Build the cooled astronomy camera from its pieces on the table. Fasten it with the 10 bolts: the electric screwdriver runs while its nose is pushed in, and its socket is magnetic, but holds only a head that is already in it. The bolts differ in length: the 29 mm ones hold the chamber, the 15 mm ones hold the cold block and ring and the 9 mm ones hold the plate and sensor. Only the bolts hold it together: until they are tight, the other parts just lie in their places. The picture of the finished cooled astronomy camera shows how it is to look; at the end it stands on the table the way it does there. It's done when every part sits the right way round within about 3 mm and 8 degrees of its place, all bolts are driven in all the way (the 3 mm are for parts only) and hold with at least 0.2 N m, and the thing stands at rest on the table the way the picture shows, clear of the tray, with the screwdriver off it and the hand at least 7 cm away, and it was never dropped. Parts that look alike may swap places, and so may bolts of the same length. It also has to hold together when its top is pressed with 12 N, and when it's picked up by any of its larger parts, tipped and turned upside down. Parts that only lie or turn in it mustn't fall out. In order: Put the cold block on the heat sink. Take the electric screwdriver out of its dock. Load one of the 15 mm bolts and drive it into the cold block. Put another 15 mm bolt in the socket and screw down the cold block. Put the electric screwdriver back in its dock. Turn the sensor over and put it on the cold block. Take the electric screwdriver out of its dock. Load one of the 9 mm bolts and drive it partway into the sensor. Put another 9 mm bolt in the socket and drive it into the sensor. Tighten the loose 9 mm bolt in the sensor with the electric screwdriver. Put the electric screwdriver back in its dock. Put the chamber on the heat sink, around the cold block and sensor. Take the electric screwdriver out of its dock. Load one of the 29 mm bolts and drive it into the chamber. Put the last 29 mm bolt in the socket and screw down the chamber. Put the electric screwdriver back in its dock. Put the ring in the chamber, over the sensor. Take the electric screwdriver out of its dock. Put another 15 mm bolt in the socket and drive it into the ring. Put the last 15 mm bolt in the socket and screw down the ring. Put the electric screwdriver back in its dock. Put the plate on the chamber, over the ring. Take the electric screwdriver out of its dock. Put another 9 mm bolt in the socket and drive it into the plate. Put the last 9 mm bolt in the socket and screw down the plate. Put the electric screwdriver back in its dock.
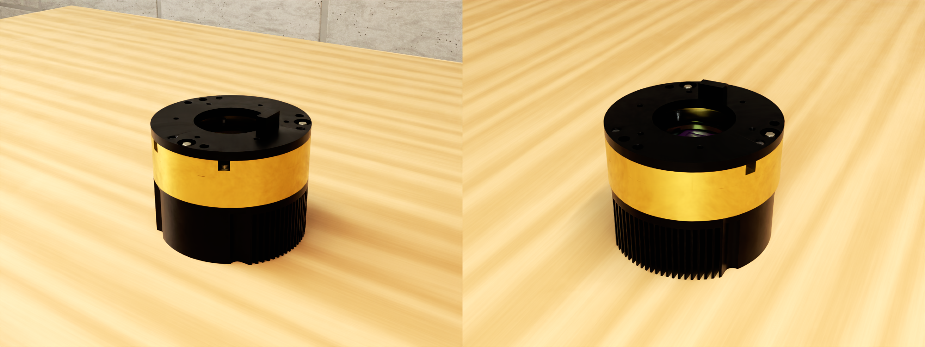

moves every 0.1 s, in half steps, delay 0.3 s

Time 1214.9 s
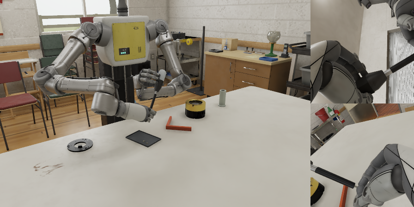C520 R491609511536545582589510455000t519545622i519557624m507547573r489545564e377575530 L502581532577501436551560562027t515471634i525428635m507428635r489428631e537613638

Ri501497499 Lt497470489
R502498502t500501500 Lt497470489
Rt500501500 Lt497470489
Rt500502500 Lt497470489
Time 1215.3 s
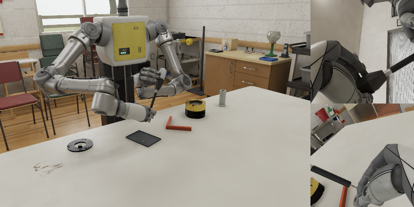C520 R491609511536545582589510455000t519547622i520557623m507547573r489545565e377575530 L502579533577501436551560562027t515471634i525428635m507428635r489428631e538613638

Lt497470489
Lt497470489
Ri500497499 Lt497470489
Rt500502499m500500501r500499500 Lt497470489
Rr500499501 Lt497470489
Rm500500502 Lt497470489
Rr500500501 Lt497470489
